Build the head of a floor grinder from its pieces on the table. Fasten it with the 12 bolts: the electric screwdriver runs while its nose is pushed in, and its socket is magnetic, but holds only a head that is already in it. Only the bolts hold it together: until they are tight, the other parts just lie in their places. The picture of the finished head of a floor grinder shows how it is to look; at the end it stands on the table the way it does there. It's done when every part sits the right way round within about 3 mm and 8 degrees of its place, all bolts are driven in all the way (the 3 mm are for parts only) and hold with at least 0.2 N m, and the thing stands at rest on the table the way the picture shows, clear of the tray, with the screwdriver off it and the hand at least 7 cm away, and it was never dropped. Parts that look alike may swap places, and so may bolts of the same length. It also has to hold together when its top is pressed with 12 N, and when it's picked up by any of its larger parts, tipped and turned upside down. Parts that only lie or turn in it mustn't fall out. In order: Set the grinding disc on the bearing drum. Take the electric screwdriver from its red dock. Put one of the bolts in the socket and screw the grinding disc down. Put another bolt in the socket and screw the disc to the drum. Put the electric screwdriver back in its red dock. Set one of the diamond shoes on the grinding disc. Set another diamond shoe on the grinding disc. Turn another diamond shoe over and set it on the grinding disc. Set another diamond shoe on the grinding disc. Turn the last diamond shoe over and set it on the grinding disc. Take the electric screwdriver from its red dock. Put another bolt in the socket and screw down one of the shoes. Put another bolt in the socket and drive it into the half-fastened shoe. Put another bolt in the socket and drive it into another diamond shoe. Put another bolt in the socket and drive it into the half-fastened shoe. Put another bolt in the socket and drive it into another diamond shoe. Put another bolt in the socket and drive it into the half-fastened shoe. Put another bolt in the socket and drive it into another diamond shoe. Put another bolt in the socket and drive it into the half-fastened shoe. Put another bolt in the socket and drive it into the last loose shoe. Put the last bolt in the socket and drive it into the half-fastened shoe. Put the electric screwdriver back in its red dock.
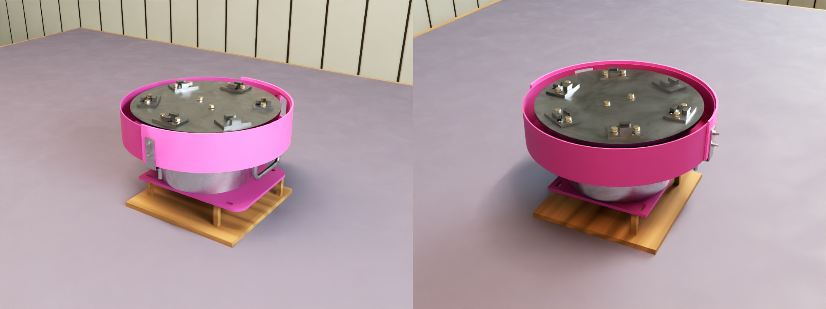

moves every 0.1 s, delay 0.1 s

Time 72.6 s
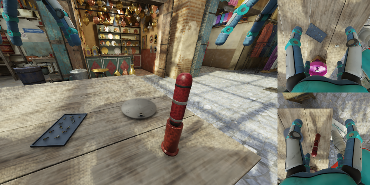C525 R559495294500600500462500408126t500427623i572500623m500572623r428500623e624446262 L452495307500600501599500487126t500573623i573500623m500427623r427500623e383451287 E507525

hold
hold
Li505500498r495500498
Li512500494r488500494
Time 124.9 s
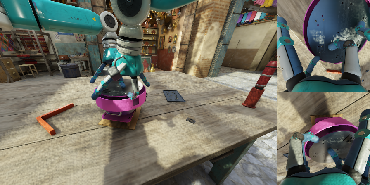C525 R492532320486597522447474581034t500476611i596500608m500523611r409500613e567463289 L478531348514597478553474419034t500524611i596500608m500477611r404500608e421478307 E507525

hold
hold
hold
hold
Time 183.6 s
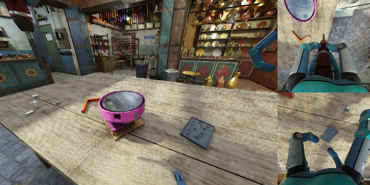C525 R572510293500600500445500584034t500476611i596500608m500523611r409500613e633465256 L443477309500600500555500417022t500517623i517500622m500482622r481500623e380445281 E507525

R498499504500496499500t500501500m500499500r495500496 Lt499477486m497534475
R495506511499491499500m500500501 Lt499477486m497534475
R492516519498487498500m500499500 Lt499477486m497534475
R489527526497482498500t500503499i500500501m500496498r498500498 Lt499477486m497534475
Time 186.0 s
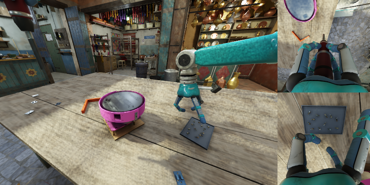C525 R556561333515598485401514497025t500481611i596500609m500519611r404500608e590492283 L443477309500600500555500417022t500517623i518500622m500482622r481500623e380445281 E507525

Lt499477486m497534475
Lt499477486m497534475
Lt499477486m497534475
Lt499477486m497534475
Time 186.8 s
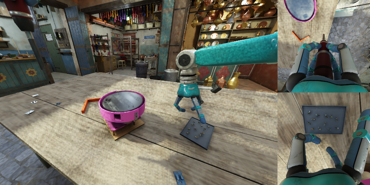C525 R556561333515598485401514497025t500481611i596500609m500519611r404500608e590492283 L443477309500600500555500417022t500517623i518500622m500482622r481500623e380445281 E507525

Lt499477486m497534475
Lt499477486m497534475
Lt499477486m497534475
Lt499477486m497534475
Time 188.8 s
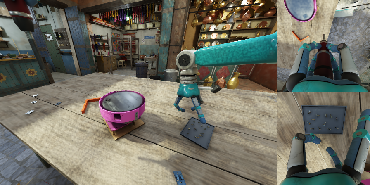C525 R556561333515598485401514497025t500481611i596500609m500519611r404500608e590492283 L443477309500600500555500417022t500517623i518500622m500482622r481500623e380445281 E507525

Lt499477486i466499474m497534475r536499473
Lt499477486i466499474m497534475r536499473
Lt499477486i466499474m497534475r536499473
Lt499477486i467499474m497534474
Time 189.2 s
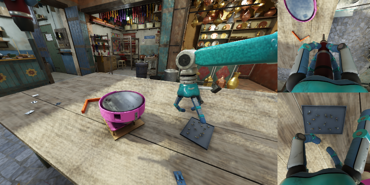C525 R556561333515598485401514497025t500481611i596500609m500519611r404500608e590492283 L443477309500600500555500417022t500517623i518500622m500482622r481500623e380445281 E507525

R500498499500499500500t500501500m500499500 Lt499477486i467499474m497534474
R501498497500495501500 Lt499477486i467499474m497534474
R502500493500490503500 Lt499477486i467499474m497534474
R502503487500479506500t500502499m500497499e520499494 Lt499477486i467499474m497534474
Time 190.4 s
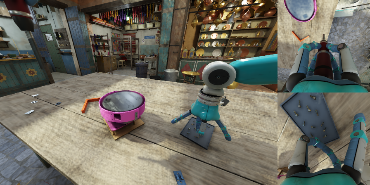C525 R558570314501600500457500410000t500493606i587500616m500503604r412500615e612495272 L443477309500600500555500417022t500517623i518500622m500482622r481500623e380445281 E507525

Rt500504499i494500503m500496499 Lt499477486i467499474m497534474r536499472
Rt500497504i511500492m500507506r489500491 Lt499477486i467499474m497534474r536499472
R500498499500500500500t500496504i511500492 Lt499477486i467499474m497534474r536499472
Rr491500493 Lt499477486i467499474m497534474r536499472
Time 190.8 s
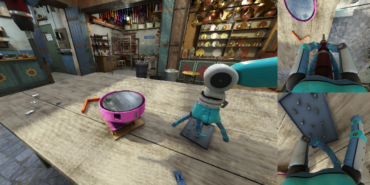C525 R558571314500600500460500408000t500493609i587500616m500505608r411500615e613496271 L443477309500600500555500417022t500517623i518500622m500482622r481500622e380445281 E507525

Ri506500495r495500496 Lt499477486i467499474m497534474r536499472
Lt499477486i467499474m497534474r536499472
Lt499477486i467499474m497534474r536499472
Lt499477486i467499474m497534474r536499472
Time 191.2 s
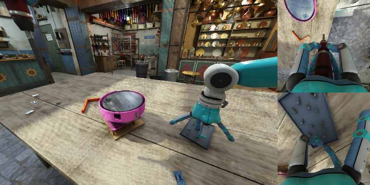C525 R558571314500600500461500408007t500490611i595500609m500510611r404500609e613496271 L443477309500600500555500417022t500517623i518500622m500482622r481500622e380445281 E507525

Lt499477486i467499474m496534474r536499472
Lt499477486i467499474m496534474r536499472
Lt499477486i467499474m496534474r536499472
Lt499477486i467499474m496534474r536499472
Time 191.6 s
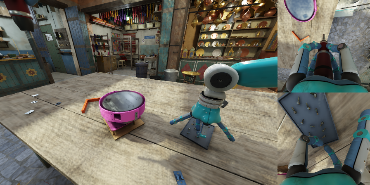C525 R558571314500600500460500408007t500490611i596500609m500510611r404500608e613496271 L443477309500600500555500417022t500517623i518500622m500482622r481500622e380445281 E507525

Lt499477486i467499474m496534474r536499472
Lt499477486i467499474m496534474r536499472
Lt499477486i467499474m496534474r536499472
Lt499477486i467499474m496534474r536499472
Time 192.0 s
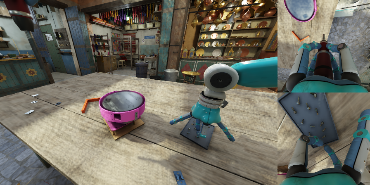C525 R558571314500600500460500408007t500490611i596500609m500510611r404500608e613496271 L443477309500600500555500417022t500517623i518500622m500482622r481500622e380445281 E507525

Lt499477486i467499474m496534474r536499472
R500500500500501500500 Lt499477486i467499474m496534474r536499472
R500502500500502500500 Lt499477486i467499474m496534474r536499472
R499503500500503500500 Lt499477486i467499474m496534474r536499472
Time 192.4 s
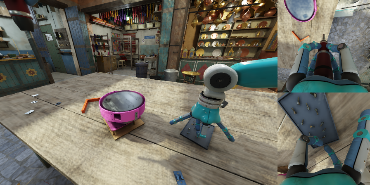C525 R558571314500600500460500409007t500490611i596500609m500510611r404500608e613496271 L443477309500600500555500417022t500517623i518500622m500482622r481500622e380445281 E507525

R499503500500503500500 Lt499477486i467499474m496534474r536499472
R500503500500502500500 Lt499477486i467499474m496534474r536499472
R501503500500502500500 Lt499477486i467499474m496534474r536499472
R500503499501503500500 Lt499477486i467499474m496534474r536499472
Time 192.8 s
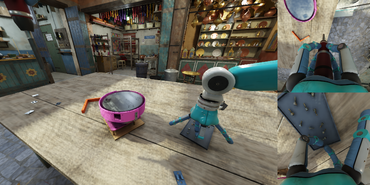C525 R558574314500600500456500410007t500490611i596500609m500510611r404500608e612497271 L443477309500600500555500417022t500517623i518500622m500482622r481500622e380445281 E507525

R500503499501503500500 Lt499477486i467499474m496534474r536499472
R500503499500503500500 Lt499477486i467499474m496534474r536499472
R500503499500503500500 Lt499477486i467499475m496534474r536499472
R500503500500502500500 Lt499477486i467499475m496534474r536499472
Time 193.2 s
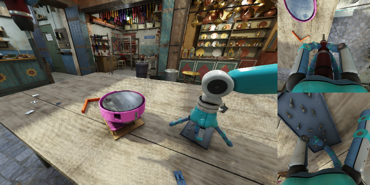C525 R558576314500600500452500412007t500490611i596500609m500510611r404500608e612499271 L443477309500600500555500417022t500517623i518500622m500482622r481500622e380445281 E507525

R501503500500502500500 Lt499477486i467499474m496534474r536499472
R501503500 Lt499477486i467499474m496534474r536499472
R501504499 Lt499477486i467499475m496534474r536499472
R500504499e498500501 Lt499477486i467499475m496534474r536499472
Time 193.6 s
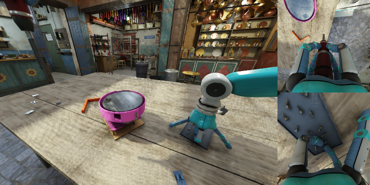C525 R558578314500600500450500414007t500490611i596500609m500510611r404500608e611500271 L443477309500600500555500417022t500517623i518500622m500482622r481500622e380445281 E507525

R500503499 Lt499477486i467499475m496534474r536499472
R500498499 L500498499t499477486i467499475m496534474r536499472
Lt499477486i467499475m496534474r536499472
Rm500501501 Lt499477486i467499475m496534474r536499472
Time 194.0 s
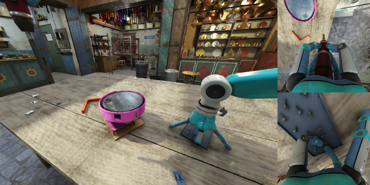C525 R558579314500600500450500413007t500490611i596500609m500510611r404500608e611500271 L443477309500600500555500416022t500517623i518500622m500482622r481500622e380445281 E507525

Lt499477486i467499475m496534474r536499472
Lt499477486i467499475m496534474r536499472
Lt499477486i467499475m496534474r536499472
Lt499477486i467499475m496534474r536499472
R500500500m500501501 Lt499477486i467499475m496534474r536499472
R500502500 Lt499477486i467499475m496534474r536499472
R500503499 Lt499477486i467499475m496534474r536499472
Rt500502500m500499501 Lt499477486i467499475m496534474r536499472
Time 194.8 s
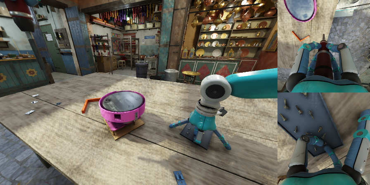C525 R558579315500600500450500413007t500490611i596500609m500510611r404500608e611500271 L443477309500600500555500417022t500517623i518500622m500482622r481500622e380445281 E507525

R500503499t500505500m500496501 Lt499477486i467499475m496534474r536499472
Lt499477486i467499475m496534474r536499472
Rt500505500m500496500 Lt499477486i467499475m496534474r536499472
Rm500495500 Lt499477486i467499475m496534474r536499472
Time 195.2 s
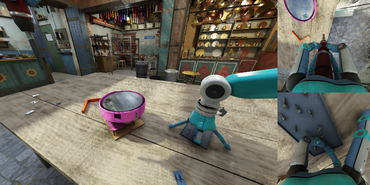C525 R558579314500600500450500413000t500494611i596500609m500508611r404500608e611500271 L443477309500600500555500417022t500517623i518500622m500482622r481500622e381445281 E507525

Rt500500499m500499499 Lt499477486i467499475m496534474r536499472
Rt500502497i498500502m500495496r501500501 Lt499477486i467499475m496535474r536499472
R502500500i496500503r503500503 Lt499477486i467499475m496535474r536499472
R502495500t500503498i495500504m500495497r504500503 Lt499477486i467499475m496534474r536499472
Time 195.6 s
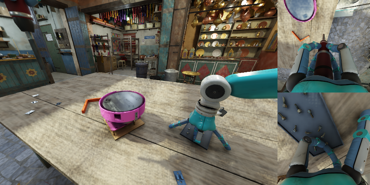C525 R558579314500600500450500413000t500495610i595500609m500507610r404500609e611500271 L443477309500600500555500417022t500517623i518500622m500482622r481500622e380445281 E507525

R501488500i495500504m500494497r504500504 Lt499477486i467499475m496534474r536499472
R499481499t500504498i495500504m500493496r504500503 Lt499477486i467499475m496535474r536499472
R499484498t500505497i495500504m500493495r505500504 Lt499477486i467499475m496535474r536499472
Ri494500504m500492494r505500504 Lt499477486i467499475m496535474r536499472
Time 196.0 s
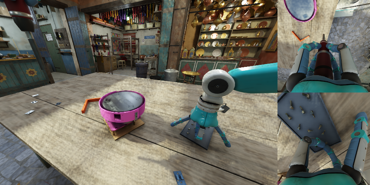C525 R558574314500600500450500413000t500495611i589500614m500506611r409500613e612498271 L443477309500600500555500417022t500517623i518500622m500482622r481500622e380445281 E507525

Rt500506495i494500504m500491493r506500504 Lt499477486i467499475m496535474r536499472
Rt500507495i495500503m500490492r504500503 Lt499477486i467499475m496535474r536499472
Ri495500503m500489492 Lt499477486i467499475m496535474r536499472
Rt500507494i495500503r503500502 Lt499477486i467499475m496535474r536499472
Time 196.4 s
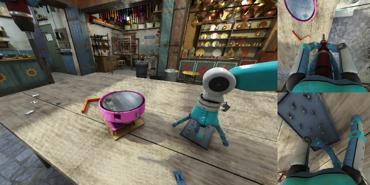C525 R558574314500600500450500413000t500496611i583500618m500507611r414500617e612497271 L443477309500600500555500417022t500517623i518500622m500482622r481500622e380445281 E507525

Ri495500503m500489491r501500501 Lt499477486i467499475m496535474r536499472
Lt499477486i467499475m496535474r536499472
Lt499477486i467499475m496535474r536499472
Lt499477486i467499475m496535474r536499472
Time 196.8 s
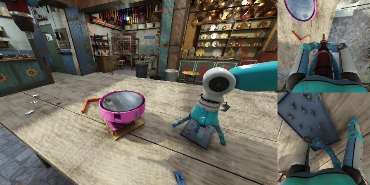C525 R558574314500600500450500413000t500496611i578500621m500507611r415500618e612497271 L443477309500600500555500417022t500517623i518500622m500482622r481500622e380445281 E507525

Lt499477486i467499475m496535474r536499472
Lt499477486i467498475m496535474r536499472
Lt499477486i467498475m496535474r536499472
Lt499477486i467498475m496535474r536499472
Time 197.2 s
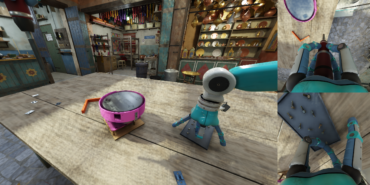C525 R558574314500600500450500413000t500496611i578500621m500507611r415500618e612497271 L443477309500600500555500417022t500517623i518500622m500482622r481500622e380445281 E507525

Lt499477486i467498475m496535474r536499472
Lt499477486i467498475m496535474r536499472
Lt499477486i467498475m496535474r536499472
Lt499477486i467498475m496535474r536499472
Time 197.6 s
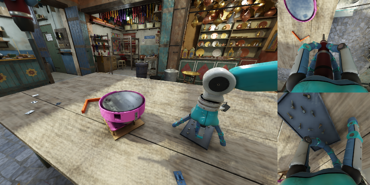C525 R558574314500600500450500413000t500496611i578500621m500507611r415500618e612497271 L443477309500600500555500417022t500517623i518500622m500482622r481500622e380445281 E507525

Lt499477486i467498475m496535474r536499472
Lt499477486i467498475m496535474r536499472
Lt499477486i467498475m496535474r536499472
Lt499477486i467498475m496535474r536499472
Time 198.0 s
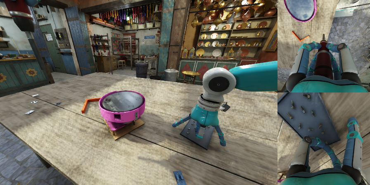C525 R558574314500600500450500413000t500496611i578500621m500507611r415500618e612497271 L443477309500600500555500417022t500517623i518500622m500482622r481500622e380445281 E507525

Lt499477486i467498475m496535474r536498472
Lt499477486i467498475m496535474r536498472
Lt499477486i467498475m496535474r536498472
Lt499477486i467498475m496535474r536498472
